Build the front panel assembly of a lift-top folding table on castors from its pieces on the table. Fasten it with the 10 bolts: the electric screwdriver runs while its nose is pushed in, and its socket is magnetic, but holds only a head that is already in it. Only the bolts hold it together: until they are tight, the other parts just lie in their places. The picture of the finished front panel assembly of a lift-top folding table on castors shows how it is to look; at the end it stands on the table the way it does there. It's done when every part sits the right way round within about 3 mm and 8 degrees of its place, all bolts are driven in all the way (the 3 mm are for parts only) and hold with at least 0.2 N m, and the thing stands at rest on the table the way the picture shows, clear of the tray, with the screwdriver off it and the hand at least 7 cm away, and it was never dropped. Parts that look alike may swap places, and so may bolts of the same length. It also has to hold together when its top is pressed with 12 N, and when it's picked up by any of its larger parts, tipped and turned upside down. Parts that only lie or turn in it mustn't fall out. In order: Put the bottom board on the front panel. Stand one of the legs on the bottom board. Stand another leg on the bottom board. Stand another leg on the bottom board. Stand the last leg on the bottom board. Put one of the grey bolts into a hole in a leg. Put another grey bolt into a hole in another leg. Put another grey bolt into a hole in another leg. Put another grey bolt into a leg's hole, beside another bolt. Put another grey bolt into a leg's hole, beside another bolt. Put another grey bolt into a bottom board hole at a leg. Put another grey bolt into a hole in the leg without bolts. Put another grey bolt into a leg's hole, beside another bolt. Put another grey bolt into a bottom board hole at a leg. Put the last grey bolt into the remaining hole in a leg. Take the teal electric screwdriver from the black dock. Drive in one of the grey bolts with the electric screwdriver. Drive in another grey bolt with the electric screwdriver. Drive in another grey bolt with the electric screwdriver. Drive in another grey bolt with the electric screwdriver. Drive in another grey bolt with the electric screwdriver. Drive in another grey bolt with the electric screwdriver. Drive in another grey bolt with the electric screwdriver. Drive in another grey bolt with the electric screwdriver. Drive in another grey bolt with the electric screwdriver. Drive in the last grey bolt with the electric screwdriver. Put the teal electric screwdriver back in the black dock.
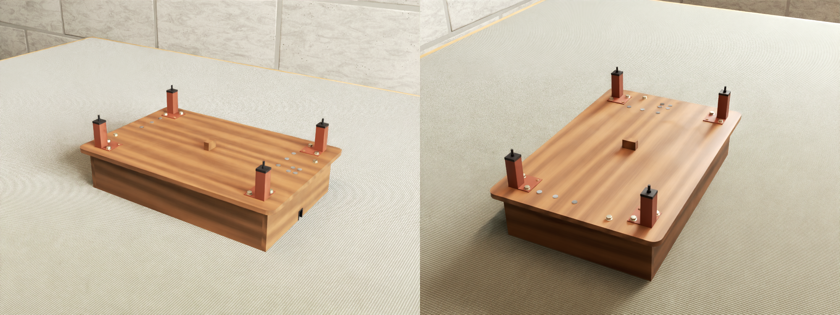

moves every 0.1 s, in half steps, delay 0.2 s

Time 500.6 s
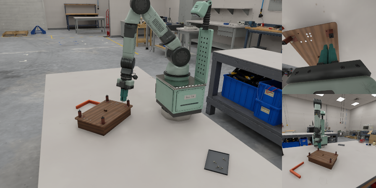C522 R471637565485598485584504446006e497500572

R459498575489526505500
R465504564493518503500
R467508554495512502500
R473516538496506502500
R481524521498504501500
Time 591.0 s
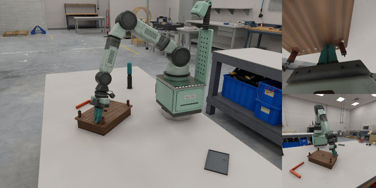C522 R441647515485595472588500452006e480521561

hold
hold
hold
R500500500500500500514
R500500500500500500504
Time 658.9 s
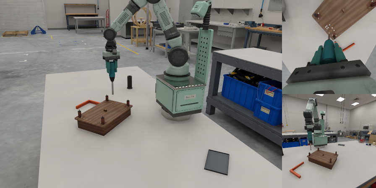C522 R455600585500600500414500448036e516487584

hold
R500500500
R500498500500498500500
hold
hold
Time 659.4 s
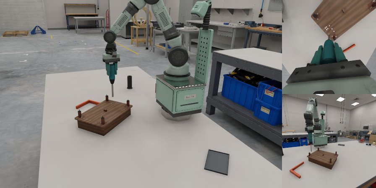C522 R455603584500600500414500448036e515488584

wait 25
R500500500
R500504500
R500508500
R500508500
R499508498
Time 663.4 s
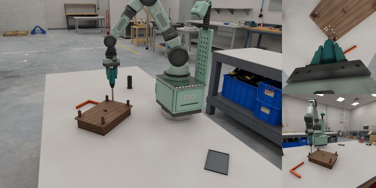C522 R455610584500600500415500448036e510490585

R499506503
R500506500
hold
hold
hold
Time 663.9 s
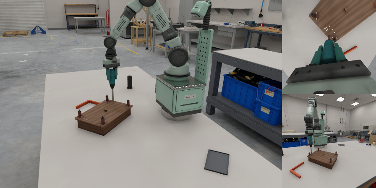C522 R455611584500600500415500448036e509491585

R500504500
hold
hold
hold
R500506500
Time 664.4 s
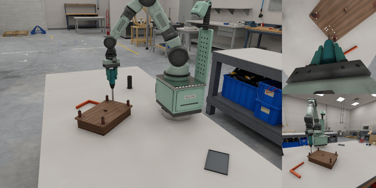C522 R455611585500600500415500448036e509491585

hold
hold
hold
hold
hold
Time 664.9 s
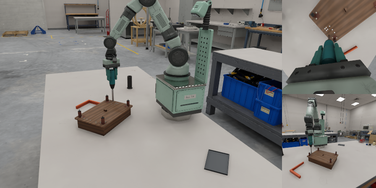C522 R455611585500600500415500448036e509491585

hold
hold
R500506500
hold
hold
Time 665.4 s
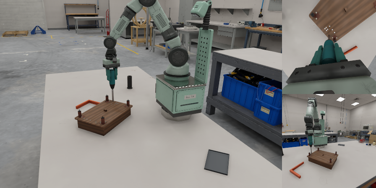C522 R455611585500600500415500448036e509491585

hold
hold
hold
hold
R499506498
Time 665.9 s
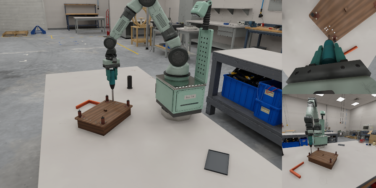C522 R455611585500600500415500448036e509491585

hold
R500504500
hold
hold
R500506500
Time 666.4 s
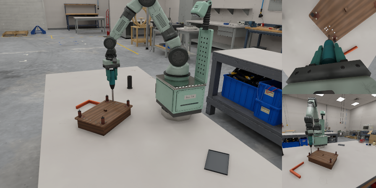C522 R455611584500600500415500448036e509491585

hold
hold
hold
hold
hold
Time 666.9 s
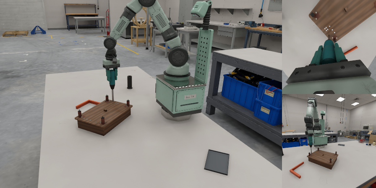C522 R455612584500600500415500448036e508491585

hold
R500506500
hold
hold
hold
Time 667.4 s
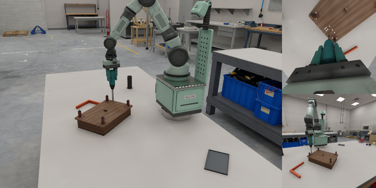C522 R455612584500600500415500448036e508491585

hold
R500506500
hold
hold
hold
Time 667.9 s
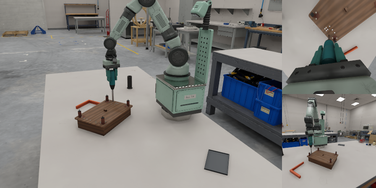C522 R455612585500600500415500447036e508492585

hold
hold
hold
hold
hold
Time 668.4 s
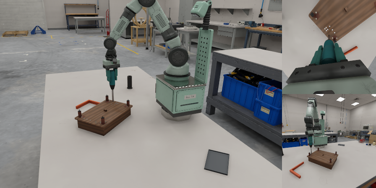C522 R455612584500600500415500448036e508492585

Re492504423
hold
hold
R499506498
hold
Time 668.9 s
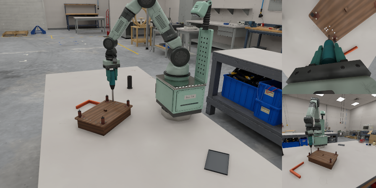C522 R455612584500600500415500448036e508492575

hold
hold
hold
hold
hold
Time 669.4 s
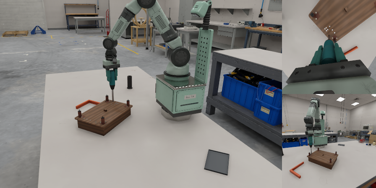C522 R455612584500600500415500448036e508492575

hold
hold
hold
hold
hold
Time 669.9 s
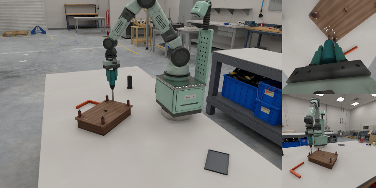C522 R455612584500600500415500448036e508492575

hold
hold
hold
hold
hold
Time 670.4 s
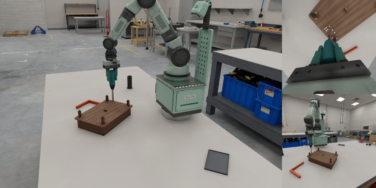C522 R455612584500600500415500448036e508492575

hold
hold
hold
hold
hold
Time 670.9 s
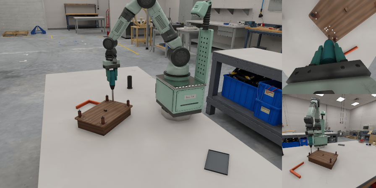C522 R455612584500600500415500448036e508492575

hold
hold
hold
hold
hold
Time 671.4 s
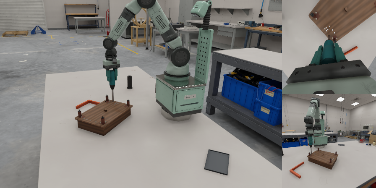C522 R455612584500600500415500448036e508492575

hold
hold
hold
hold
hold
hold
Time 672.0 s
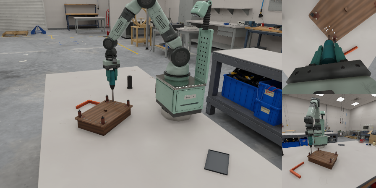C522 R455612584500600500415500448036e508492575

hold
hold
hold
hold
hold
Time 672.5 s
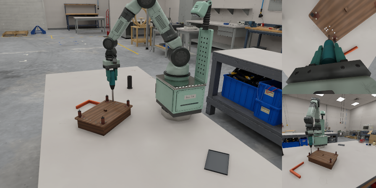C522 R455612584500600500415500448036e508492575

hold
hold
hold
hold
hold
R499502503498500501500
